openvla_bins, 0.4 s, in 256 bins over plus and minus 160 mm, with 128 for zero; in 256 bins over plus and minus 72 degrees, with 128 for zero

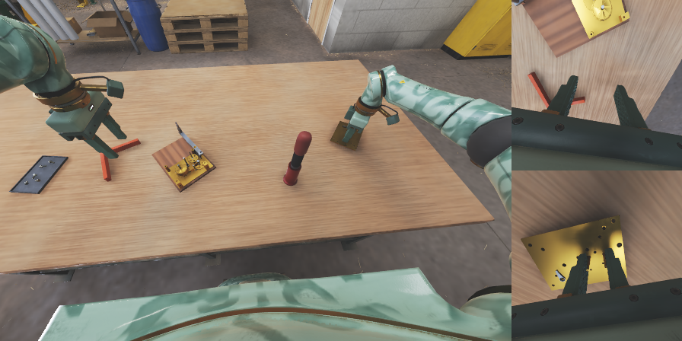R 353 -132 655, -1 53 84, -52 72 -46, 25. L -352 -66 429, 0 54 84, 8 84 -54, 54. Base. Camera 508, 0 -54 -84

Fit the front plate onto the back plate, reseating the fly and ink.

129 94 73 128 128 128 0 128 128 128 128 128 128 124 128 128 128
